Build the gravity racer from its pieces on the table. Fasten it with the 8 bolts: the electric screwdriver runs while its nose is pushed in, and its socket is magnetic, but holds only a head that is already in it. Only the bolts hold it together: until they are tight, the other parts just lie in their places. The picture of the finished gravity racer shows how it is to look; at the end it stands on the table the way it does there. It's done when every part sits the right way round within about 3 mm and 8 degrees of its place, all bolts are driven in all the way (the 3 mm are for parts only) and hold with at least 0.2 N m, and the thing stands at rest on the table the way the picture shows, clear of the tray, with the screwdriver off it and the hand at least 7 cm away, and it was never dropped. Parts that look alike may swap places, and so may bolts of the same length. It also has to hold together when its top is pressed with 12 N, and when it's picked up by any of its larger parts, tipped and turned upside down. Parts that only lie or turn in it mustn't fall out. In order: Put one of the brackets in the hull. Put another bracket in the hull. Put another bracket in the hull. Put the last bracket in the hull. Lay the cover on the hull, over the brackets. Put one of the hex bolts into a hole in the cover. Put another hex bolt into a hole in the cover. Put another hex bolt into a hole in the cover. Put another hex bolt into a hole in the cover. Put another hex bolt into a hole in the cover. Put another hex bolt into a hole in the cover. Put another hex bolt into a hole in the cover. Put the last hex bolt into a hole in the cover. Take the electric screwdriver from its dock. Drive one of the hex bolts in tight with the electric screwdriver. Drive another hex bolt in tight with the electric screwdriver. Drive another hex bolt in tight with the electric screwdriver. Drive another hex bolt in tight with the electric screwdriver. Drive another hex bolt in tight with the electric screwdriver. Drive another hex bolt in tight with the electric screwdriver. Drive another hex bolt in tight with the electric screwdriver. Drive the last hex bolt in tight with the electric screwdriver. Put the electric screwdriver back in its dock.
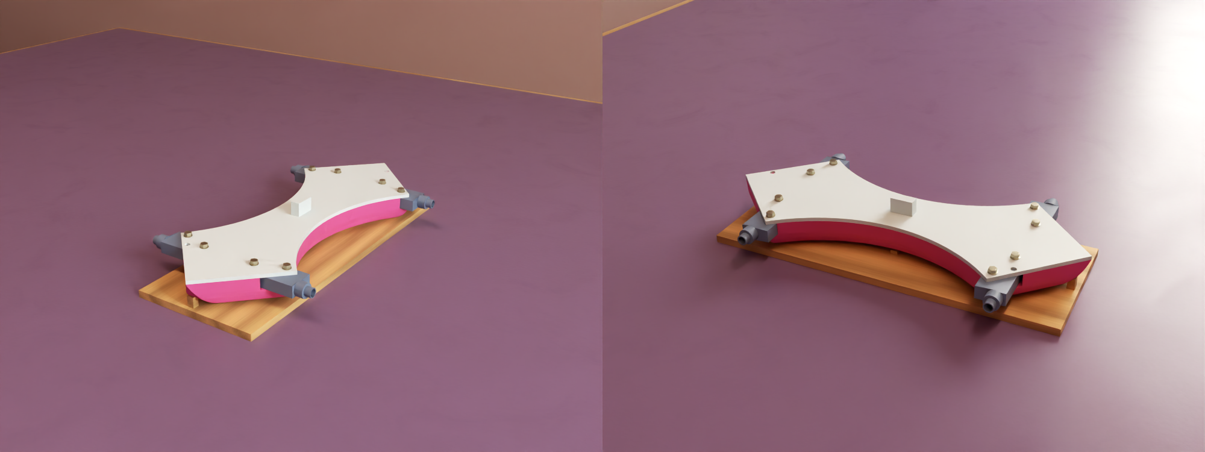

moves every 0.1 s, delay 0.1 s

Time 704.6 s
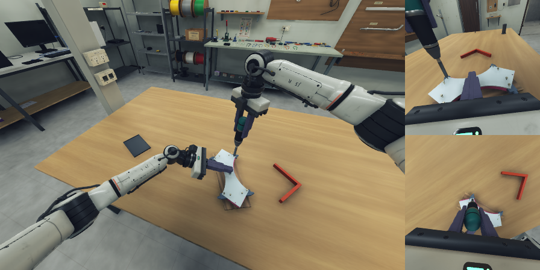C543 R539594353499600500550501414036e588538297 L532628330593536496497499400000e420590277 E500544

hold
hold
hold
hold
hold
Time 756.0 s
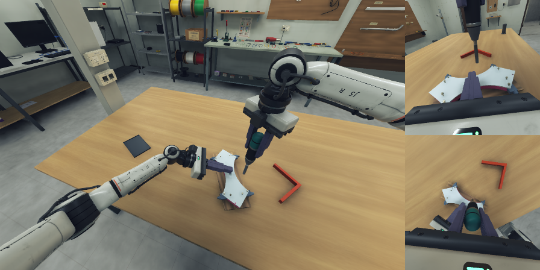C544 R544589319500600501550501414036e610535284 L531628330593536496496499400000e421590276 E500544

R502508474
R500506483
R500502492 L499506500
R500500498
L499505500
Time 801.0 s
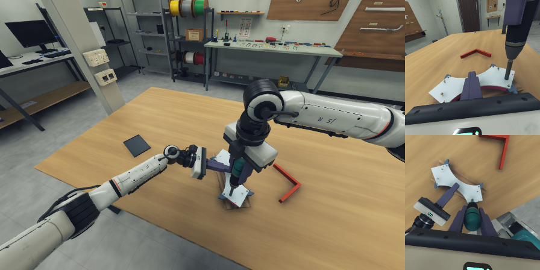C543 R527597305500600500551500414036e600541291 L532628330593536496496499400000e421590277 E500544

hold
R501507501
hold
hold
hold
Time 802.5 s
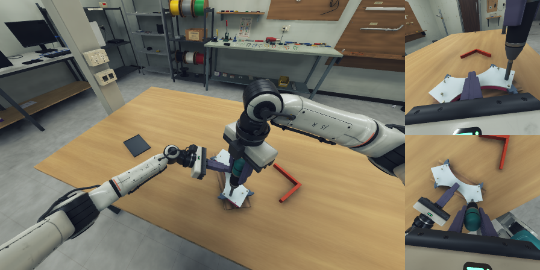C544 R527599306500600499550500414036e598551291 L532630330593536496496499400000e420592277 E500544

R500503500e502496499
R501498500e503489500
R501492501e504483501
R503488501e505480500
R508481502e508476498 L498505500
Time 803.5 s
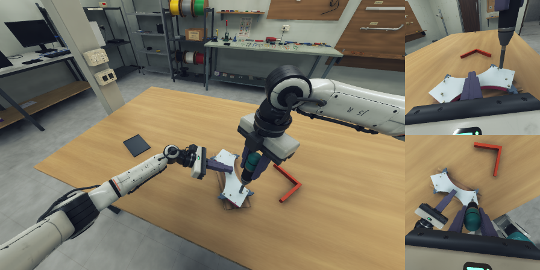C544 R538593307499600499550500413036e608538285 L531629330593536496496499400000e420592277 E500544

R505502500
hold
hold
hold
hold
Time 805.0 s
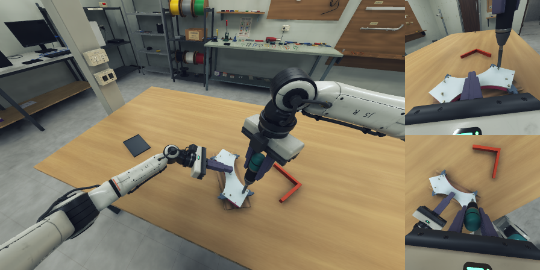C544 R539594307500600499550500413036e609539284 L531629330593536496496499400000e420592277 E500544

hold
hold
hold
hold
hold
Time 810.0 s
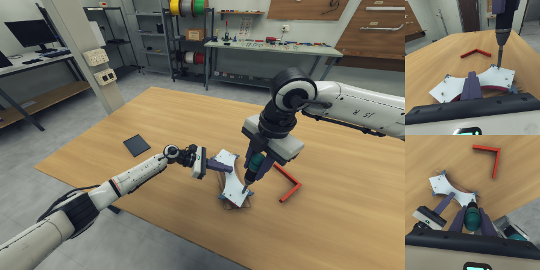C544 R539594307500600499550500413036e609539284 L531629330593536496496499400000e420592277 E500544

hold
hold
hold
hold
hold
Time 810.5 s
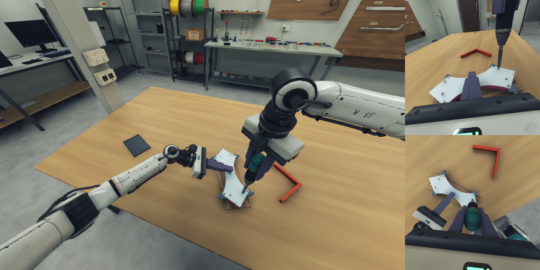C544 R539594307500600499550500413036e609539284 L531629330593536496496499400000e420592277 E500544

hold
hold
hold
hold
hold
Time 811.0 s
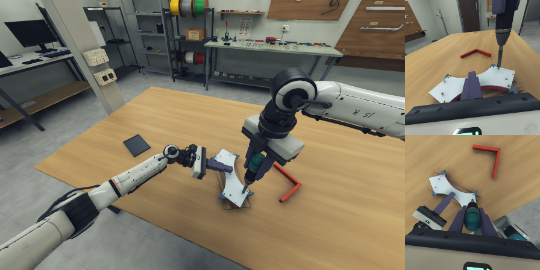C544 R539594307500600499550500413036e609539284 L531629330593536496496499400000e420592277 E500544

hold
R500500501
R500502501
R500504500
R500504500
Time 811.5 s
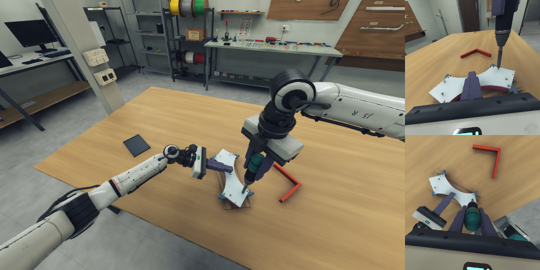C544 R539595307500600499550500413036e609539284 L531629330593536496496499400000e420592277 E500544

R500503500
R500504500
R500505500
R500505500
R500505500 L499506500
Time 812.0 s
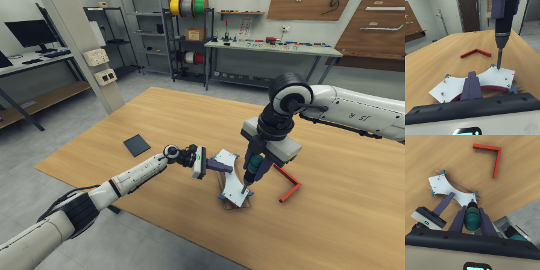C544 R539596307500600499550500413036e609540284 L531630330593536496496499400000e420592277 E500544

R500505500
R501505500
R501505501
R500506501
hold
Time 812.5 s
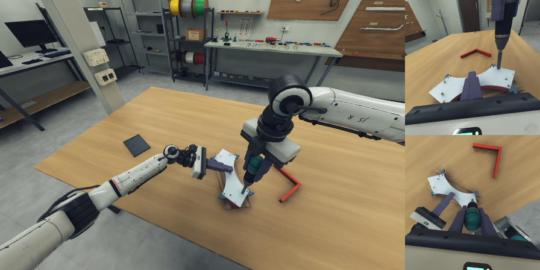C544 R539597307500600499550500413036e609540284 L532630330593536496496499400000e420592277 E500544

R500506500
R501506500
hold
hold
R500507500
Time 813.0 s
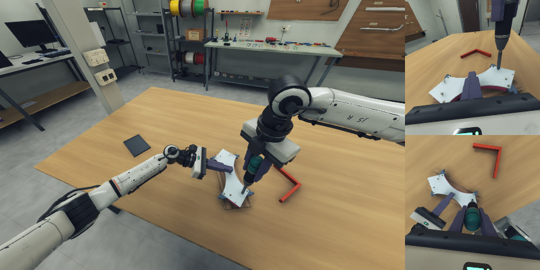C544 R539597307500600499550500413036e609540284 L532630330593536496496499400000e420592277 E500544

hold
hold
R501506501
hold
hold
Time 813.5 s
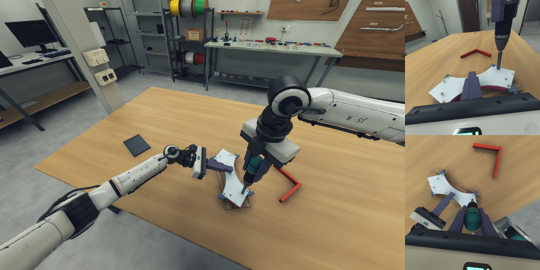C544 R539597307500600499550499414036e609541284 L532630330593536496496499400000e420592277 E500544

R500507500
hold
R501506500
hold
hold
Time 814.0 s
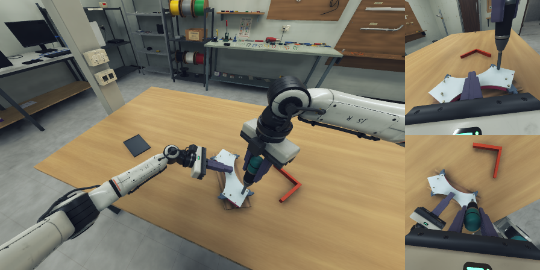C544 R539598307500600499550500413036e609541284 L532630330593536496496499400000e420592277 E500544

R500506501
hold
R500507500
hold
hold
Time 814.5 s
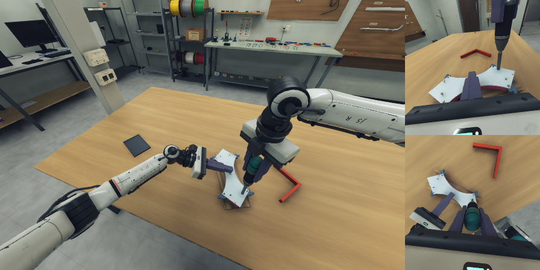C544 R539598307500600499550500413036e609541284 L532630330593536496496499400000e420592277 E500544

hold
hold
hold
hold
hold
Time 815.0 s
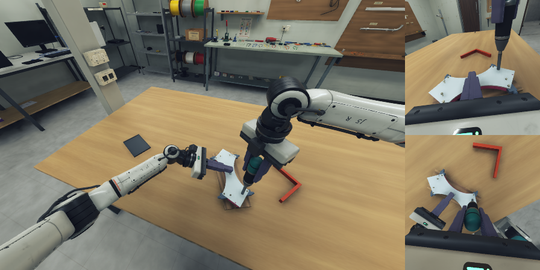C544 R539598307500600499550500413036e609541284 L532630330593536496496499400000e420592277 E500544

hold
hold
hold
R501506501
hold
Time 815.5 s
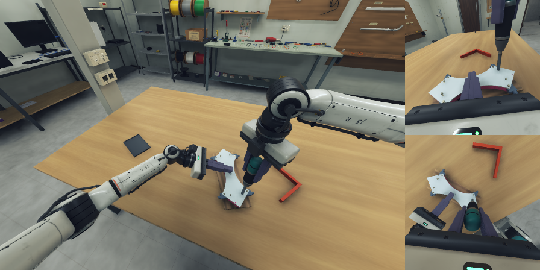C544 R539598307500600499550500414036e609541284 L532630330593536496496499400000e420592277 E500544

hold
R500506500
R500507500
hold
hold
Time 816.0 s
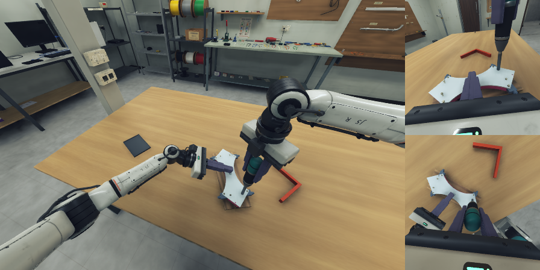C544 R539598307500600499550500413036e609541284 L532630330593536496496499400000e420592277 E500544

hold
hold
hold
R501507500
hold
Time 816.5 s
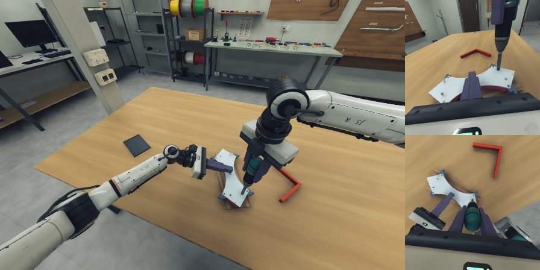C544 R539599307500600499550500413036e609541284 L532630330593536496496499400000e420592277 E500544

hold
hold
hold
hold
hold
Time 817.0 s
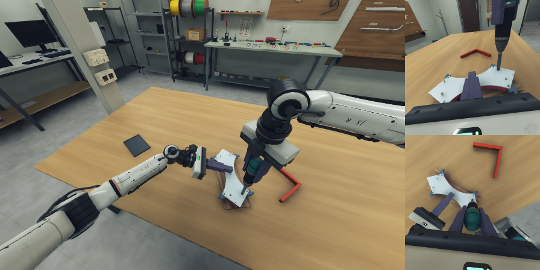C544 R539599307500600500550500414036e609541284 L532630330593536496496499400000e420592277 E500544

hold
hold
hold
hold
hold
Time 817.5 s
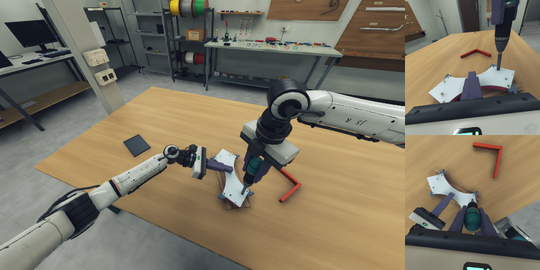C544 R539599307500600500550500414036e609541284 L532630330593536496496499400000e420592277 E500544

hold
hold
hold
hold
hold
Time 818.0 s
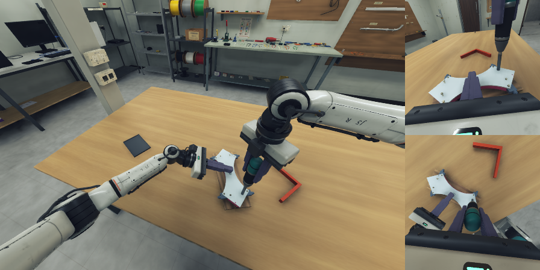C544 R539599307500600500550500414036e609541284 L532630330593536496496499400000e420592277 E500544

hold
hold
hold
hold
hold
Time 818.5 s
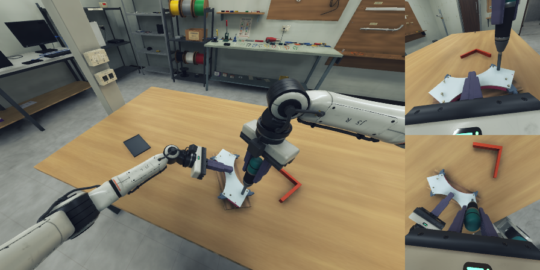C544 R539599307500600499550500414036e609541284 L532630330593536496496499400000e420592277 E500544

hold
hold
hold
hold
hold
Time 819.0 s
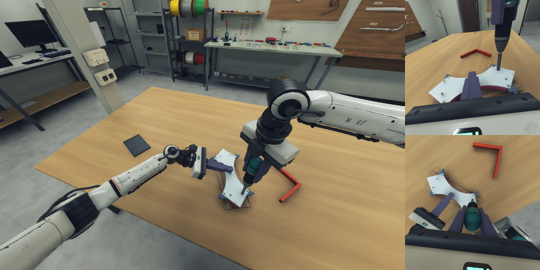C544 R539599307500600499550500414036e609541284 L532630330593536496496499400000e420592277 E500544

hold
hold
hold
hold
R500505501
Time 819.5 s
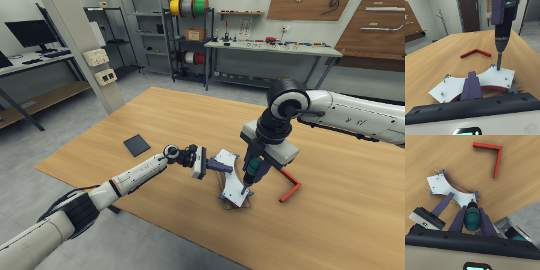C544 R539599307500600499550500414036e609541284 L532630330593536496496499400000e420592277 E500544

R500502500
R500495500
R501485501
R500478506
R499472513
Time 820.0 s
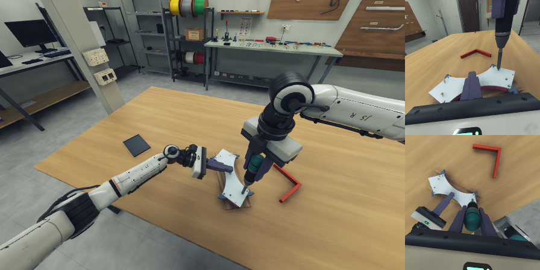C544 R539594307500600499550500413036e609540284 L532629330593536496496499400000e420592277 E500544

R497476523 L498505500
R496485535
R495494543 L499506500
R494502546
R493507547
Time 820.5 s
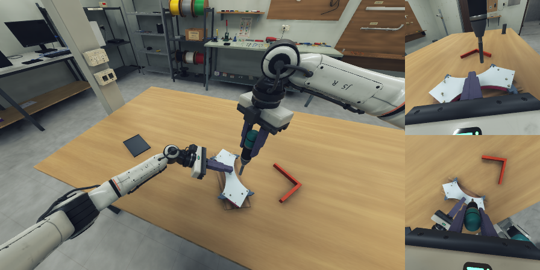C544 R537586324500600498550499413036e602535289 L532629330593536496496499400000e420592277 E500544

R494509547
R494510546
R494511544
R495510537
R498507526
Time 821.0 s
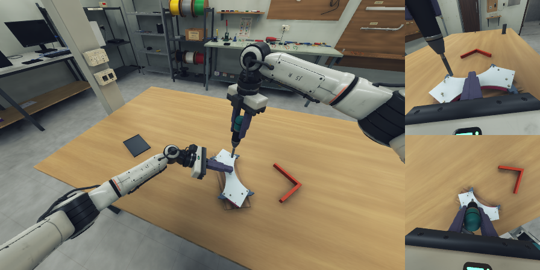C544 R534592351500600498550499413036e585536298 L532629330593536496496499400000e420592277 E500544

R499504515
R500501506
R500500502
hold
hold
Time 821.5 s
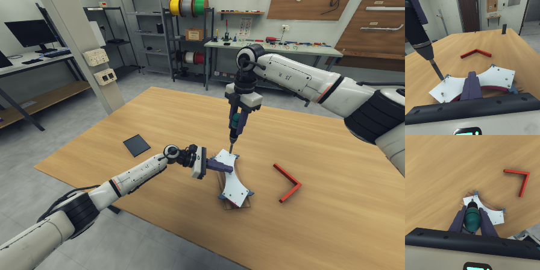C544 R534593355500600500550500413036e582536299 L532629330593536496496499400000e420592277 E500544

hold
hold
hold
hold
hold
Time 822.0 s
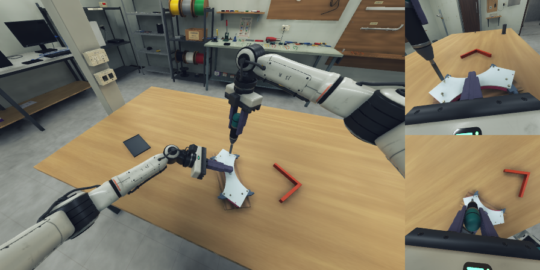C544 R534593355500600500550500413036e582537299 L532629330593536496496499400000e420592277 E500544

hold
hold
hold
hold
hold
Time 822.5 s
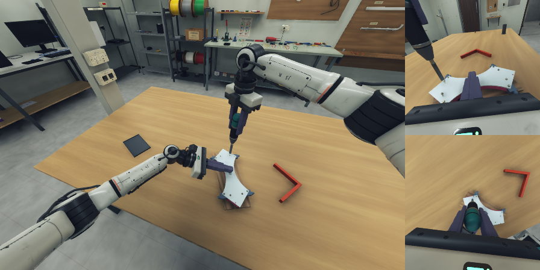C544 R534593355500600500550500413036e582537299 L532629330593536496496499400000e420592277 E500544

hold
hold
hold
hold
hold
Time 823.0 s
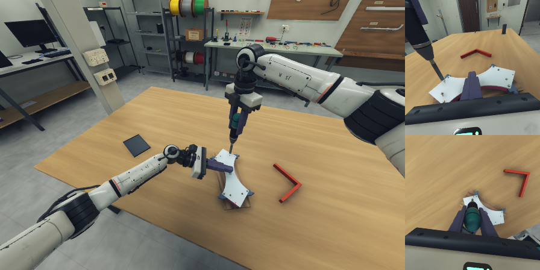C544 R534593355500600500550500413036e582537299 L532629330593536496496499400000e420592277 E500544

hold
hold
hold
hold
hold
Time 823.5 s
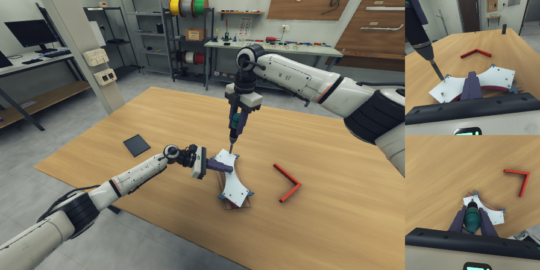C544 R534593355500600500550500413036e582537299 L532629330593536496496499400000e420592277 E500544

hold
hold
hold
hold
hold
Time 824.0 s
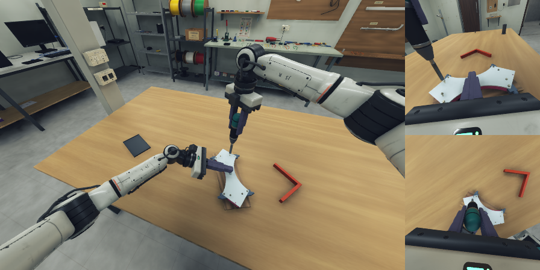C544 R534593355500600500550500413036e582537299 L532629330593536496496499400000e420592277 E500544

hold
hold
hold
hold
hold
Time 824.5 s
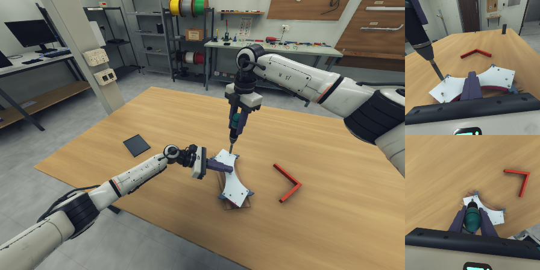C544 R534593355500600500550500413036e582537299 L532629330593536496496499400000e420592277 E500544

hold
hold
hold
hold
hold
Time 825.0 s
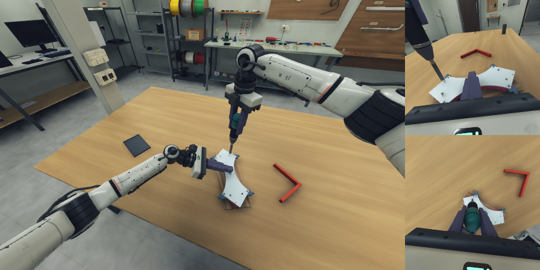C544 R534593355500600500550500413036e582537299 L532629330593536496496499400000e420592277 E500544

hold
hold
hold
hold
hold
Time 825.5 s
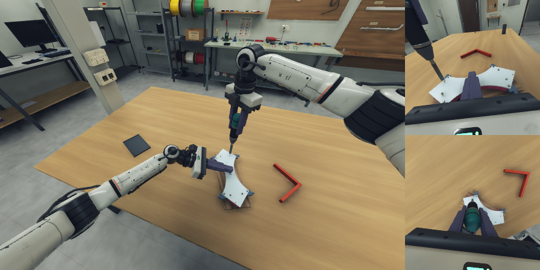C544 R534593355500600500550500413036e582537299 L532629330593536496496499400000e420592277 E500544

hold
hold
hold
hold
hold
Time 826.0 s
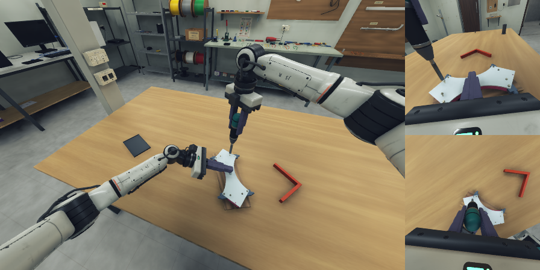C544 R534593355500600500550500413036e582537299 L532629330593536496496499400000e420592277 E500544

hold
hold
hold
hold
hold
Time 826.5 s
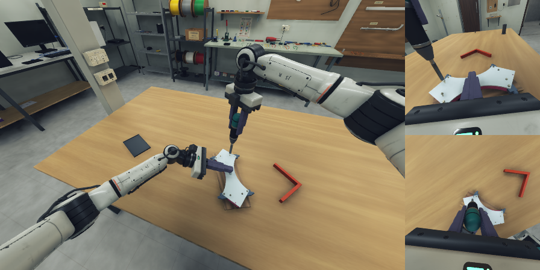C544 R534593355500600500550500413036e582537299 L532629330593536496496499400000e420592277 E500544

hold
hold
hold
hold
hold
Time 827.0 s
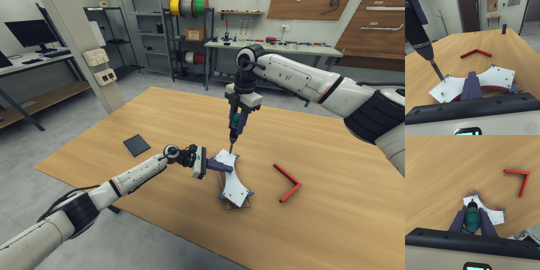C544 R534593355500600500550500413036e582537299 L532629330593536496496499400000e420592277 E500544

hold
hold
hold
hold
hold
